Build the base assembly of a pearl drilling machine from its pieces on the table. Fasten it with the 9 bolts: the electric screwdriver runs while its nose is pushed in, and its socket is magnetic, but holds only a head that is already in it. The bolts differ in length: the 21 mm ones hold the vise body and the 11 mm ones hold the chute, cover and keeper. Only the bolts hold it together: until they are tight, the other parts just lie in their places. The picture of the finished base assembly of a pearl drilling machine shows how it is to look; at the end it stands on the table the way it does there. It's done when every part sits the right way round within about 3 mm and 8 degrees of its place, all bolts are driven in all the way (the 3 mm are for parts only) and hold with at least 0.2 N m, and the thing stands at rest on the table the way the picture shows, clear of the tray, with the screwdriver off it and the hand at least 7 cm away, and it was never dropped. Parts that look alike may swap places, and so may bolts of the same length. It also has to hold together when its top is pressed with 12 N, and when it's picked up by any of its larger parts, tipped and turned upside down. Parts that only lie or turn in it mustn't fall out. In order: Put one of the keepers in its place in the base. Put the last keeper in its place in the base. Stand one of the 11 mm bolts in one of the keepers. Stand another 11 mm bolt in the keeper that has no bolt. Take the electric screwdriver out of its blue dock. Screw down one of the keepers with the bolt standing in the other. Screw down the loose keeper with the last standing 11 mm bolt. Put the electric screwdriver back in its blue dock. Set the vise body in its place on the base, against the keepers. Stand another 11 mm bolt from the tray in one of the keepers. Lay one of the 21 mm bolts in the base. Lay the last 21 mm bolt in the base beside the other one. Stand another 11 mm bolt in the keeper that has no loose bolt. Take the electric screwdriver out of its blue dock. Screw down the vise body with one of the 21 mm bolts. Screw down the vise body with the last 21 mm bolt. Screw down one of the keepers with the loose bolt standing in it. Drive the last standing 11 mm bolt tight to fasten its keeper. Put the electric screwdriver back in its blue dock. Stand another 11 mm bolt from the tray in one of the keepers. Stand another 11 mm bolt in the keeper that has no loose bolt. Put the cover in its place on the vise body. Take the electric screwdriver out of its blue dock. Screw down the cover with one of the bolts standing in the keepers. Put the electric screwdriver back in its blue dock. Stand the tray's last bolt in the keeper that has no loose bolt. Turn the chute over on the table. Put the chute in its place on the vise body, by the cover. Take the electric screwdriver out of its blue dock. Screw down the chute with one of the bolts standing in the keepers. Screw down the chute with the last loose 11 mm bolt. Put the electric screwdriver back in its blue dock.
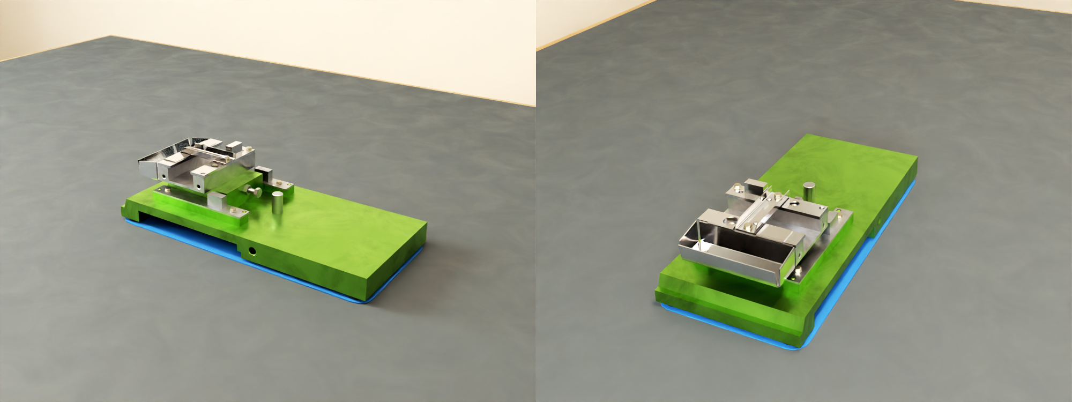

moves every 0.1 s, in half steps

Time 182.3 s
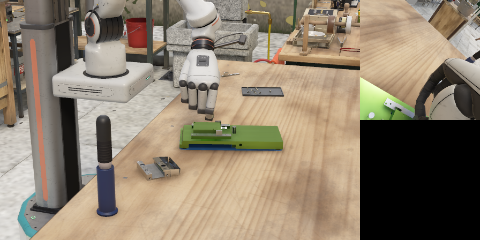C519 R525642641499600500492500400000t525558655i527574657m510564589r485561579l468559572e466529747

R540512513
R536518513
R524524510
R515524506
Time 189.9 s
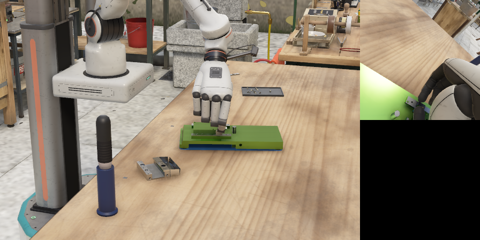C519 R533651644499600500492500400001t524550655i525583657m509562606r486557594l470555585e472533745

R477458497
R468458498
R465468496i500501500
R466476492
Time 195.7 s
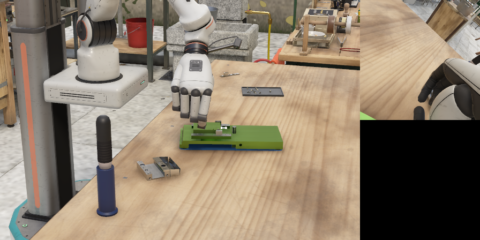C519 R519642625499600501491501400001t524550655i525583657m509562606r486557594l470555585e461528733

hold
hold
hold
hold
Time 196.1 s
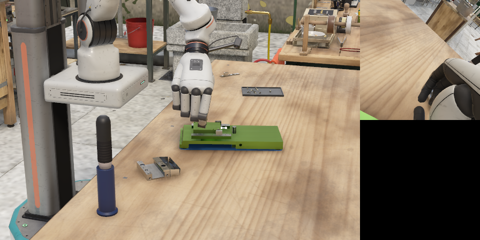C519 R519641626499600500491500400001t524550655i525583657m509562606r486557594l470555585e461528733

hold
hold
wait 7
R499492502
R497482501
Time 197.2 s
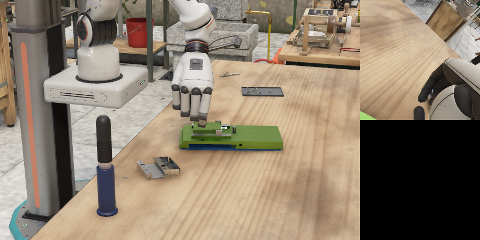C519 R519640626499600500491500400001t524550655i525583657m509562606r486557594l470555585e461528733

R497480501
hold
hold
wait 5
Rt502501501i500501500
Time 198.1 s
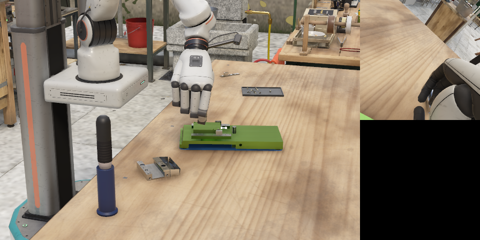C519 R519639626499600500491500400001t524550655i525583657m509562606r486557594l470555585e460528734

Rt521509503i501505499m500502507r500500502
Rt550529497i502513497m499509521r499505517l499501507
Rt562550481i503521495m498533541r497520537l495507521
Rt547565462i504520496m498544539r497538545l489524536
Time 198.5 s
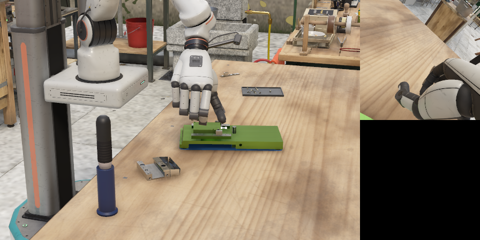C519 R519639626499600500491500400000t586588646i528601652m507582641r484569624l466559601e460528733

Rt514559458i504511496m500545526r497546535l488536534
Rt500534475i504510497m500525509l489532521
Rt497512491m500513503r499518506l494517506
Rt498504499l498507501
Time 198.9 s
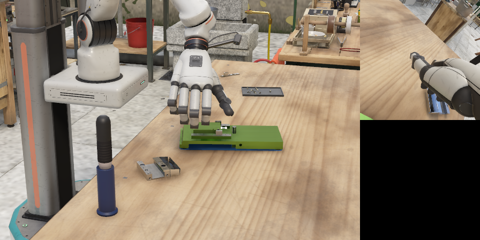C519 R519639626499600500491500400000t593634614i533614649m507618657r481610650l456595629e460528733

Rt499502498
Rt498502500
hold
R499494502
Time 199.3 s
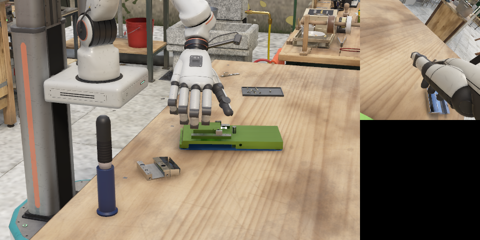C519 R519639626499600500491500400000t592636613i533614649m507619657r481612650l455597629e460528734

R497470497
R495440487499500502500
R493422465500496511500
R495424444502490520500
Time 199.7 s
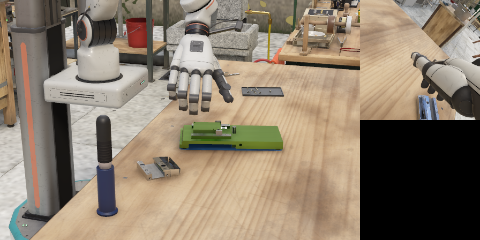C519 R517626621494600500493500400000t591636614i533614649m506619657r481612650l455597629e459527734

R500438433503486529500
R501450431501486533500
R499466436499486534500
R495476439496484535500
